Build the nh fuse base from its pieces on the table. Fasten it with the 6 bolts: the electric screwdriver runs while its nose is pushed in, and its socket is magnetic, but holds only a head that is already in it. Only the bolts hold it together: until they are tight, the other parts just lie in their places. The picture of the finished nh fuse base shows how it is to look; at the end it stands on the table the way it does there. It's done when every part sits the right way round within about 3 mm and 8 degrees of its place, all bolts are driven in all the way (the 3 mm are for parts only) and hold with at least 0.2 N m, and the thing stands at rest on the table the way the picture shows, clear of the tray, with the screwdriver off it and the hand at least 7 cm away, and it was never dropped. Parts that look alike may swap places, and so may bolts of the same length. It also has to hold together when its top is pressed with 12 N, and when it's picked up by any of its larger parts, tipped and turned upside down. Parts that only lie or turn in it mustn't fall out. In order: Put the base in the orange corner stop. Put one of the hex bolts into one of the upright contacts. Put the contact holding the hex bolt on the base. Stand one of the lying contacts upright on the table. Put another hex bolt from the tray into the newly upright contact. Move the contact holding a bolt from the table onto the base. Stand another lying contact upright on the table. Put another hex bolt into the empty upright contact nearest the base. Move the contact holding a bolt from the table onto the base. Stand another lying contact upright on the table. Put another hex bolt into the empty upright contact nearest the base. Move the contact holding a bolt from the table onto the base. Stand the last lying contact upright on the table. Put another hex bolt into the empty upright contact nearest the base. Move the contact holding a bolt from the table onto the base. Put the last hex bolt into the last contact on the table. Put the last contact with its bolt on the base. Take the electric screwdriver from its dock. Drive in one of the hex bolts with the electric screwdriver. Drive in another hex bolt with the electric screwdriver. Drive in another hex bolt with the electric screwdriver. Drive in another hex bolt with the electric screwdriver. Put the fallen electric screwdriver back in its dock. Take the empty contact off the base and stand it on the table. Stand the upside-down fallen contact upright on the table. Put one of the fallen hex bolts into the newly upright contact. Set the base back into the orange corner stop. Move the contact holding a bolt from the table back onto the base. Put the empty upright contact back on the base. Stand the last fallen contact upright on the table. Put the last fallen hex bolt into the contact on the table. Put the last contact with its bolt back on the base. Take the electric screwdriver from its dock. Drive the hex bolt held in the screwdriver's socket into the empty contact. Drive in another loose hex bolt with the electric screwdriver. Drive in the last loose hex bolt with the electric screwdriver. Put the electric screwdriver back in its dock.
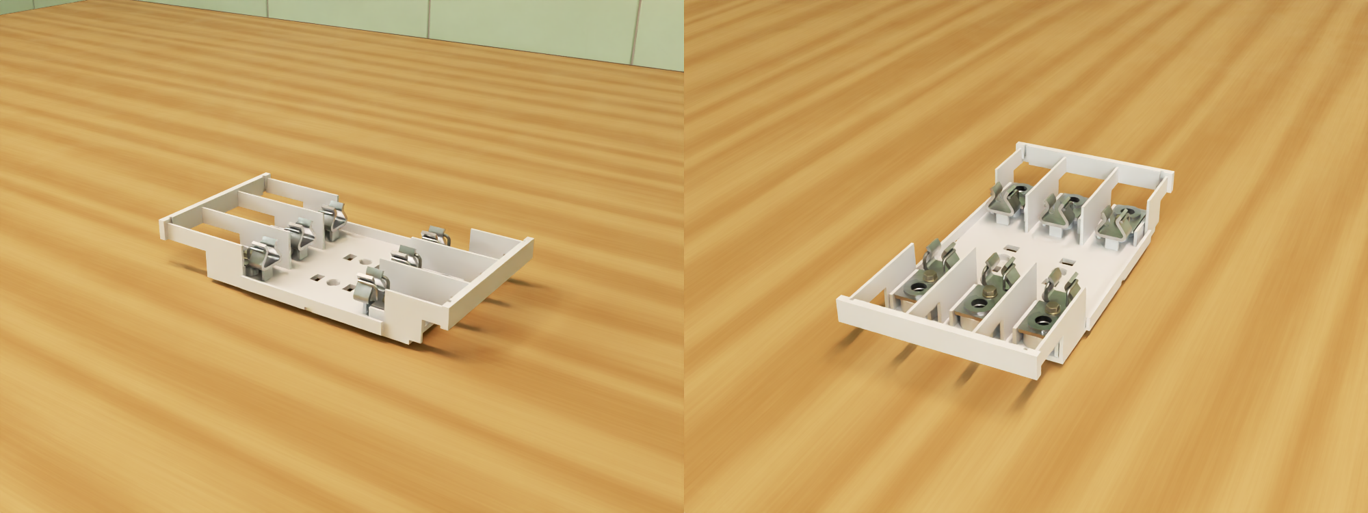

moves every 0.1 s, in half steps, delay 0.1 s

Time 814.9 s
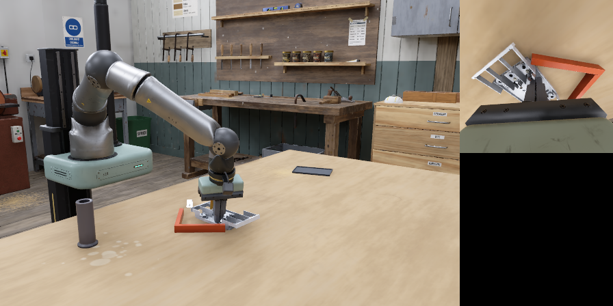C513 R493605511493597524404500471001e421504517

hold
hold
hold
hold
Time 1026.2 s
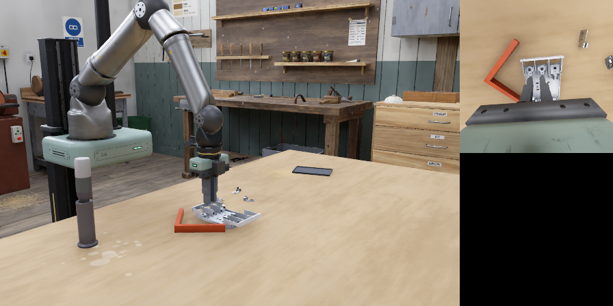C513 R487596522500600500566500575013e445464557

R500508500
R502504500
R502502500
hold
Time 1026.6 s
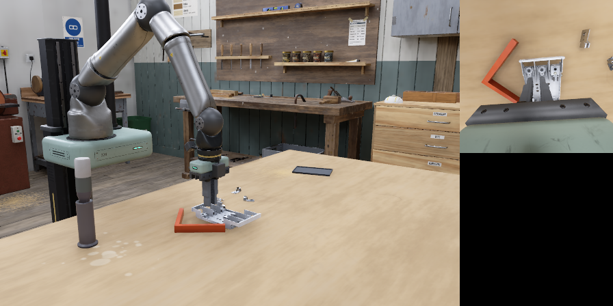C513 R487597522500600500566500575013e446465556

hold
hold
hold
hold
hold
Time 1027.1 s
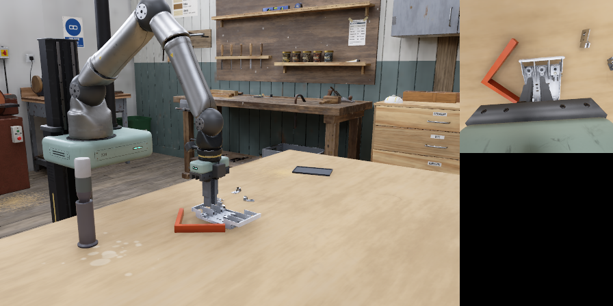C513 R487597522500600500566500576013e446466556

hold
hold
hold
hold
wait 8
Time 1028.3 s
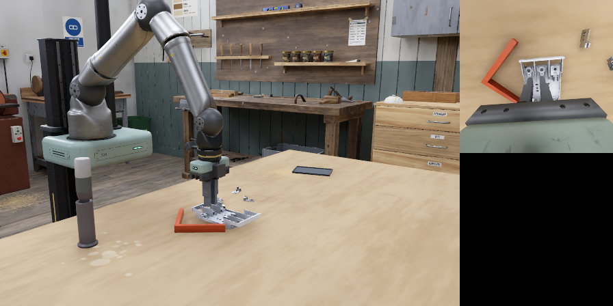C513 R487597522501600500566500576013e446466556

hold
hold
hold
hold
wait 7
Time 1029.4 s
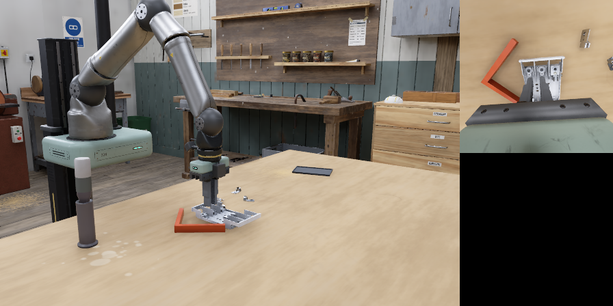C513 R487597522501600500566500576013e446466556

hold
hold
hold
hold
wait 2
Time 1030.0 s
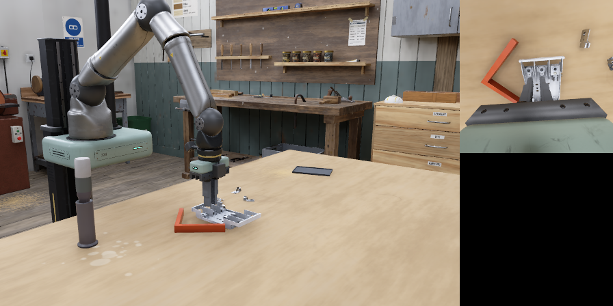C513 R487597522501600500566500576013e446466556

hold
hold
hold
hold
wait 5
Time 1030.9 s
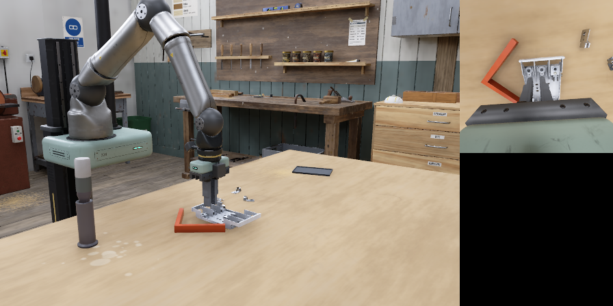C513 R487597522501600500566500576013e446466556

hold
R500508500
R500526498
R500534496
R500522498
